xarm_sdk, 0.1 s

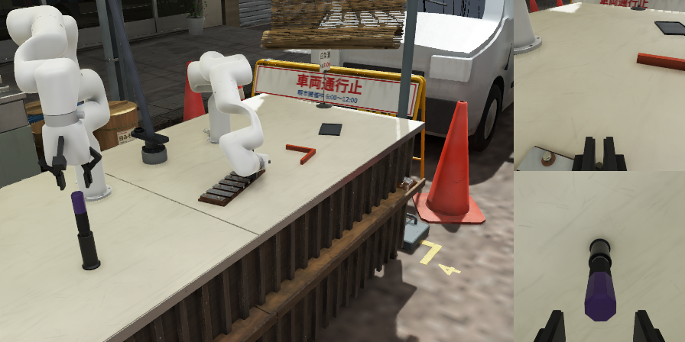R 435 -587 257, 0 0 -100, -68 -73 0, 54. L 423 142 49, -47 81 -34, 87 50 0, 6. Camera 1492 -1143 757, -58 70 -41, 78 63 -3
right.set_servo_cartesian([434.9, -587.2, 257.1, -179.9, 0.2, -42.9])
right.set_gripper_position(512)
left.set_servo_cartesian([422.7, 142.3, 49.2, 179.8, -70.0, 120.2])
left.set_gripper_position(58)

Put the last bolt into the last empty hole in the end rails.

right.set_servo_cartesian([435.1, -587.0, 257.2, -179.9, 0.2, -42.9])
left.set_servo_cartesian([422.6, 142.3, 47.1, 179.8, -70.0, 120.2])
left.set_gripper_position(0)
